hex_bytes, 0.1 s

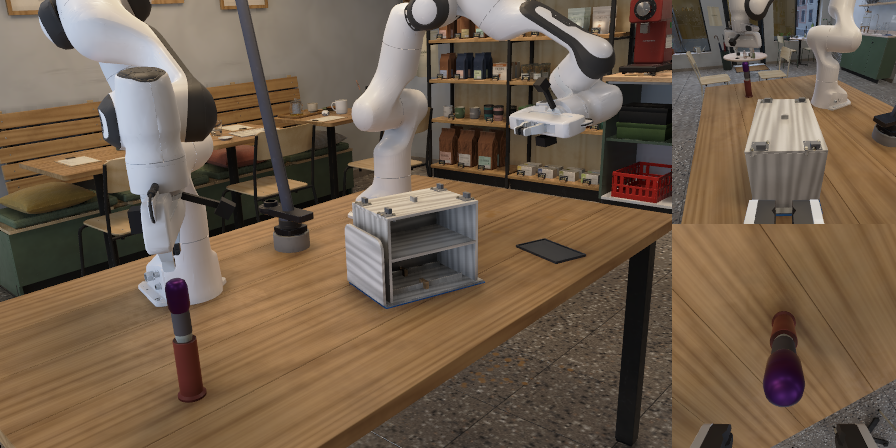R -279 331 955, 2 100 0, 12 0 -99, 60. L 425 265 1510, -90 16 -40, -41 0 91, 9. Camera 1343, -2 30 96, 100 6 0

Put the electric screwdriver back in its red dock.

8018008008008008003E88008007FF800800800E0C
